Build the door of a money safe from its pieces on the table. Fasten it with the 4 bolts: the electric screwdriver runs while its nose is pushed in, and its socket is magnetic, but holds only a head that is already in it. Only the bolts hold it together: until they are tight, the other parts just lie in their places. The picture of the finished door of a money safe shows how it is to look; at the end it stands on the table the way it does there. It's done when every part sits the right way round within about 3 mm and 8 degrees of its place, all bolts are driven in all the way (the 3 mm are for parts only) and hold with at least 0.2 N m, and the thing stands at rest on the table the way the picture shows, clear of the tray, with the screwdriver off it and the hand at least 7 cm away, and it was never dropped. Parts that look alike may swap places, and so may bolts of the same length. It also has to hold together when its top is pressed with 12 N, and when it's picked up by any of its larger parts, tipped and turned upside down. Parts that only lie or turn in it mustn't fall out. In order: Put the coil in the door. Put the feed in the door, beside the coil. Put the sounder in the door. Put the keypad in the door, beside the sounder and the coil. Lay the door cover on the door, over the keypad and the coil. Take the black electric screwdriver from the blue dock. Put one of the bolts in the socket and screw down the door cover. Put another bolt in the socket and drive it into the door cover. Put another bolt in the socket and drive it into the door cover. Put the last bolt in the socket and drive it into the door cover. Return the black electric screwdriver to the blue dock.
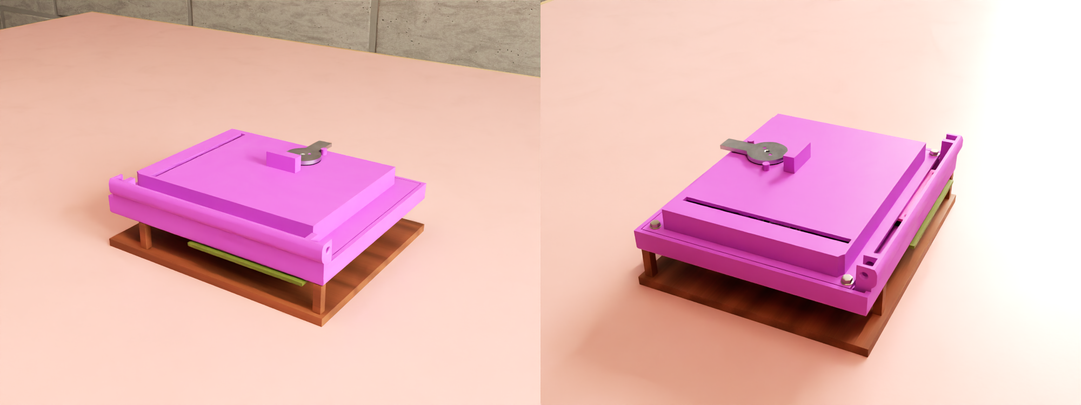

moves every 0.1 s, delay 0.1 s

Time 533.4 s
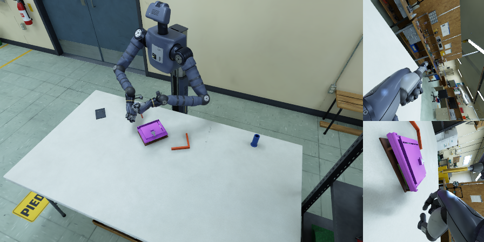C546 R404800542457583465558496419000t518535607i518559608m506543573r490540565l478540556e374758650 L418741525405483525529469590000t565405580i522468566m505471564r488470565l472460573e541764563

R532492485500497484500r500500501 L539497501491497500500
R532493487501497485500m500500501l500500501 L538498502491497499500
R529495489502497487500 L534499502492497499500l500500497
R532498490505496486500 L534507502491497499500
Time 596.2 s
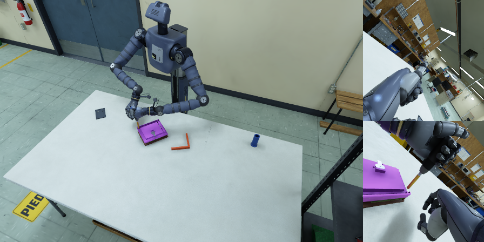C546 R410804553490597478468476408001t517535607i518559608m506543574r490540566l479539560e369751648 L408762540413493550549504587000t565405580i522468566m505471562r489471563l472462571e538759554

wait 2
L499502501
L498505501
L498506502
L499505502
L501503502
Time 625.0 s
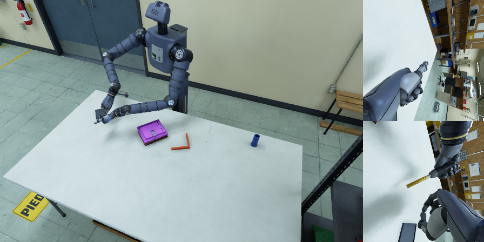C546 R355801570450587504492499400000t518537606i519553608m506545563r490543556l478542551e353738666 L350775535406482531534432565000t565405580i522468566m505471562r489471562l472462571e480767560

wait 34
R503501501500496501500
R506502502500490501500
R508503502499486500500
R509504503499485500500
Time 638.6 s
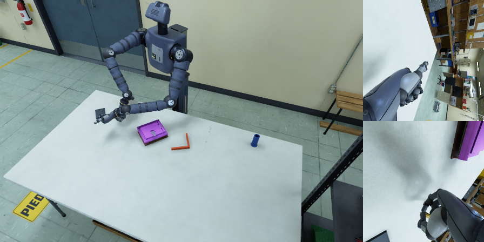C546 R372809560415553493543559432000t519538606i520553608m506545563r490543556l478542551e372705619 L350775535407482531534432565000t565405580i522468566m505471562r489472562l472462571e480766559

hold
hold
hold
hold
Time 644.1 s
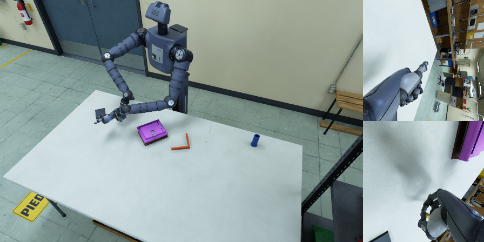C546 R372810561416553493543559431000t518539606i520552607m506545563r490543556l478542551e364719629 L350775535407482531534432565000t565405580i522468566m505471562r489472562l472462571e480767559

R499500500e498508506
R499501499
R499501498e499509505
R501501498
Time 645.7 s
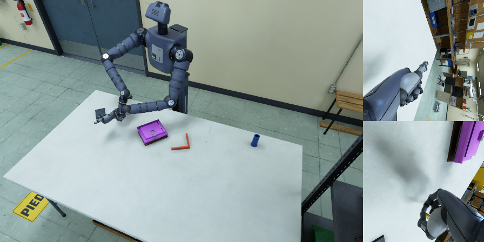C546 R372810560422560483554552434000t519539606i519552608m506544565r490542558l478541552e359725639 L350775535407482531534432565000t565405580i522468566m505471562r489472562l472462571e480767559

R499498500496488486500i501496498m500500499r500501499l500500499
R500499500496487487500m500500498r500501498
R499499501497487487500
R499499501497487486500
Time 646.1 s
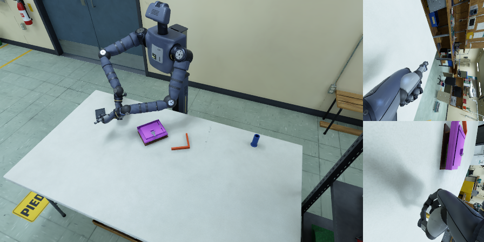C546 R373810560442573465576535446000t519539606i520552608m506545564r490543557l478541552e352719648 L350775535407482531534432565000t565405580i522468566m505471562r489472562l472462571e481767559

R501499501497487486500
R500499500496489488500
R497497499496491490500e516463468
R497497499497492490500e509483483 Le499501502
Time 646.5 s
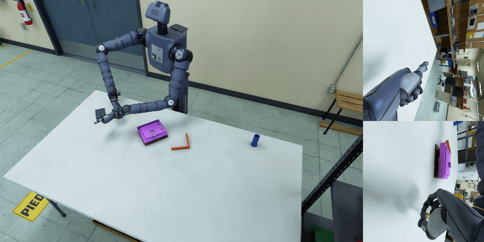C546 R373810560461580454589519458000t518539606i520551608m506544563r490543556l478541551e354708642 L350775535407483531534432565000t565405580i522468566m505471562r489472562l472462571e481767559

R498498501499491490500e502501497
R497498502498489489500
R498501503498488487500e501515500
R498499500497488487500 Le500500502
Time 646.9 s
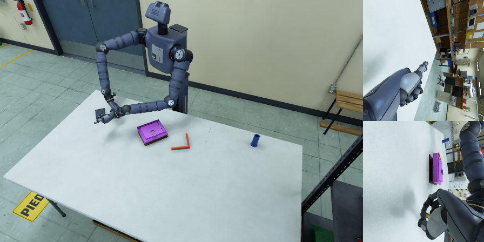C546 R373810560484582445596500473000t519539606i520551608m506544563r490543556l478541551e356707638 L350775536407482531534432565000t565405580i522468566m505471562r489472562l472462571e480766559

R498500499497488487500e502524501
R499500499497488487500
R498499500498491490500e505524500
hold
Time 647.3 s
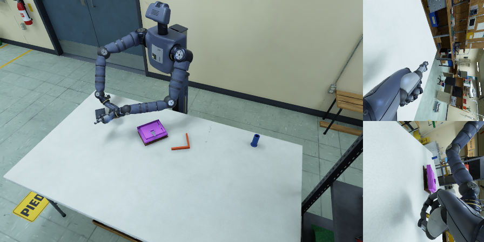C546 R374810560508581441598483489000t519539606i520551608m506544563r490543556l478541551e357714638 L350775535407482531534432565000t565405580i522468566m505471562r489472562l472462571e480767559

R499499500499499499500
hold
hold
hold
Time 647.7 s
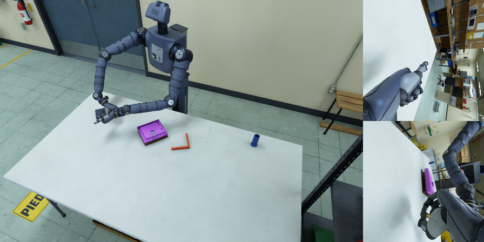C546 R374810560513579441597479493000t519539606i520551608m506544563r490543556l478541551e357718638 L350775535407482531534432565000t565405580i522468566m505471562r489472562l472462571e480766559

hold
R500499500
R500500501
R500501502
R500502503e498504504
R500503504
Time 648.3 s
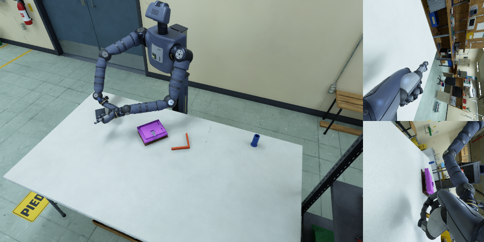C546 R374810560513579440597479493000t519539606i520552608m506544563r490543556l478541551e357718639 L350775535407482531534432565000t565405580i522468566m505471562r489472562l472462571e480766559

R500504505
R501504505e498506505
R502504504
R502504504e498506506
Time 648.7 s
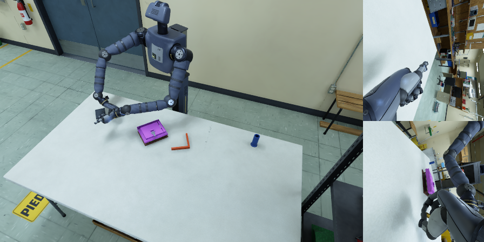C546 R374811561513579441597479493000t517540606i520552608m506544563r490543556l478541551e356720641 L350775536406482530534432565000t565405580i522468566m505471562r489472562l472462571e480766560

R501503503t500504499i500496498
Rt501504499
R500498499t501504498
R500498499t501504498i501495497m500501500
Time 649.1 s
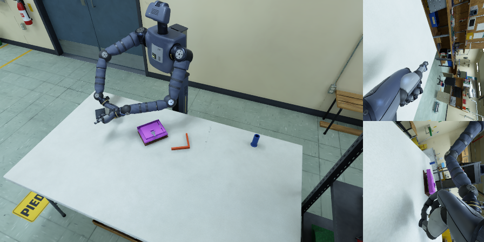C546 R374813563513579441598479493000t517540606i519551608m506544563r490543556l478541551e356722643 L350775535407482531534432565000t565405580i522468566m505471562r489472562l472462571e480766559

hold
hold
hold
hold
R501499500
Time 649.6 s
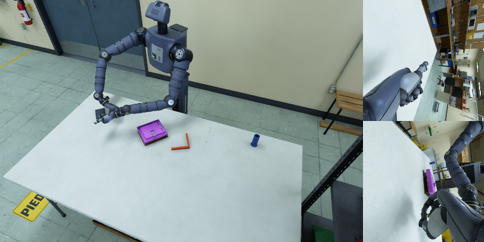C546 R374812562513579441597479493000t517540606i519551608m506545563r490543556l478541551e356721642 L350775535407482531534432565000t565405580i522468566m505471562r489472562l472462571e480766559

R501499499500499501500
R501500500e499501502
R502502503
hold
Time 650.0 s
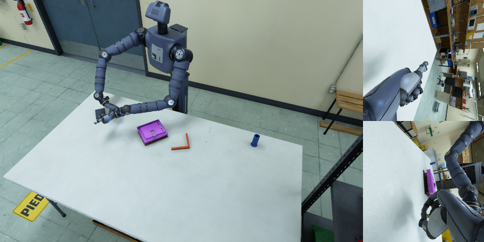C546 R374812562513580441598480494000t517540606i519551608m506545563r490543556l478541551e356721643 L350775535407482531534432565000t565405580i522468566m505471562r489472562l472462571e480766559

R500500501
hold
hold
hold
hold
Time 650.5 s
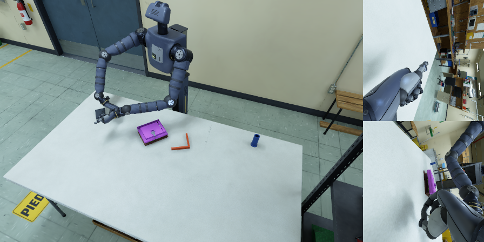C546 R374813563513580441598480494000t517540606i519551608m506545563r490543556l478541551e355722643 L350775535407482531534432565000t565405580i522468566m505471562r489472562l472462571e480767559

hold
hold
hold
hold
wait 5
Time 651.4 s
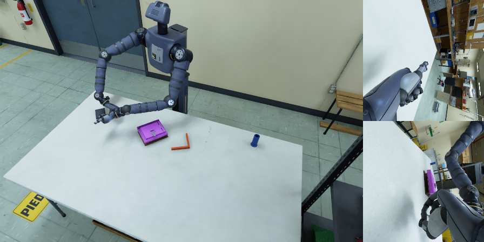C546 R374813563513579441598480494000t517540606i519551608m506545563r490543556l478541551e355722643 L350775535407482531534432565000t565405580i522468566m505471562r489472562l472462571e480767559

hold
hold
hold
hold
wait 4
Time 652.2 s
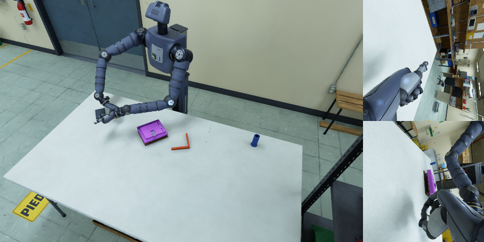C546 R374813563513579441598480494000t517540606i519551608m506545563r490543556l478541551e355722643 L350775535407482531534432565000t565405580i522468566m505471562r489472562l472462571e480767559

hold
hold
hold
hold
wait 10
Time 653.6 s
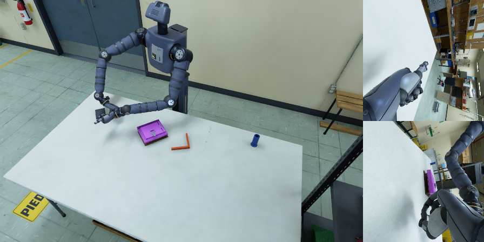C546 R374813563513579441598480494000t517540606i519551608m506545563r490543556l478541551e355722643 L350775535407482531534432565000t565405580i522468566m505471562r489472562l472462571e480767559

hold
hold
hold
hold
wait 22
